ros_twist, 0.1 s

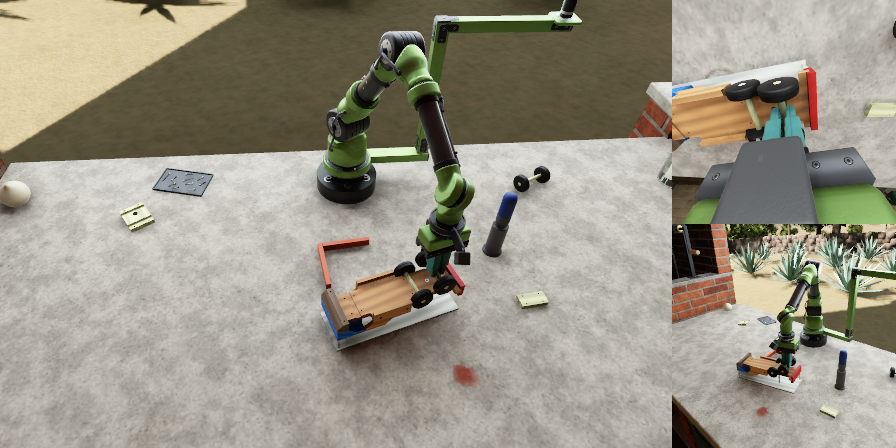R 416 154 875, 0 0 -100, -30 96 0, 9. Camera 1060 -115 1685, -70 6 -71, 7 100 1

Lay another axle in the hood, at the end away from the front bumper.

twist: {linear: {x: 0.000, y: -0.002, z: -0.016}, angular: {x: 0.00, y: 0.00, z: 0.00}}
gripper: {position: 0.000}
